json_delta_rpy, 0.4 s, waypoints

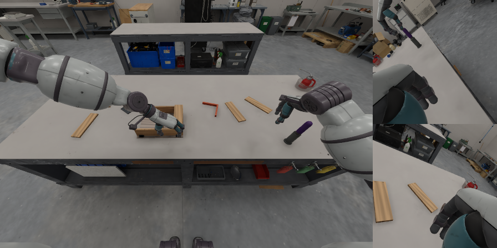R 617 -477 239, 5 -2 -100, 88 -47 6, 43, tips 21 26 153, 30 90 155, 5 90 154. L 572 88 154, 9 -3 -100, 0 100 -3, 72, tips 21 -12 153, 30 -104 155, 6 -104 155. Base. Head 0 50. Camera 178 0 705, 64 0 -77, 0 -100 0

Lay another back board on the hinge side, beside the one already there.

{"right": {"position": {"x": 51.0, "y": 12.4, "z": -30.2}, "rotation": {"roll": 0.5, "pitch": 0.6, "yaw": -8.0}, "grip": 0.44, "thumb": {"thumb_x": -0.1, "thumb_y": -4.0, "thumb_z": 0.0}, "index": {"index_x": 0.0, "index_y": 4.2, "index_z": 0.0}, "middle": {"middle_x": 0.0, "middle_y": 4.2, "middle_z": 0.0}}, "left": {"position": {"x": 0.2, "y": 0.0, "z": -0.2}, "thumb": {"thumb_x": 0.1, "thumb_y": 0.3, "thumb_z": 0.0}, "index": {"index_x": -0.1, "index_y": 0.5, "index_z": 0.0}, "middle": {"middle_x": 0.0, "middle_y": -0.2, "middle_z": 0.0}}, "base": {"forward": 0.2, "left": 0.0, "turn_left": 0.0}}
